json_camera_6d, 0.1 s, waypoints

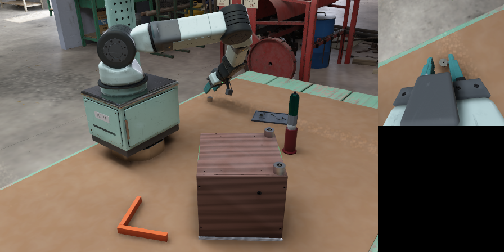R 99 -171 1609, -36 39 85, 83 -28 48, 38. Camera 634, -4 -89 -45
{"arm": {"position": [0.099, -0.171, 1.609], "rotation": [-0.425, -0.878, 0.221, 0.832, -0.283, 0.478], "gripper": 0.038}}

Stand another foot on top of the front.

{"arm": {"position": [0.099, -0.170, 1.612], "rotation": [-0.425, -0.878, 0.221, 0.833, -0.284, 0.474], "gripper": 0.038}}
